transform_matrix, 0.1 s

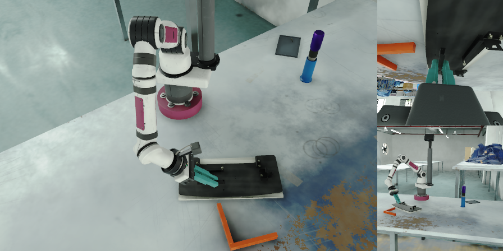R 347 187 54, -19 65 -74, -97 -24 4, 6. Camera 812 264 857, -63 -18 -76, -21 98 -6
matrix: 0.146 -0.971 -0.190 0.347 -0.722 -0.236 0.651 0.187 -0.677 0.042 -0.735 0.054; gripper: 0.006

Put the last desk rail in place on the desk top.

matrix: 0.147 -0.979 -0.139 0.356 -0.703 -0.202 0.682 0.187 -0.696 -0.003 -0.718 0.039; gripper: 0.004
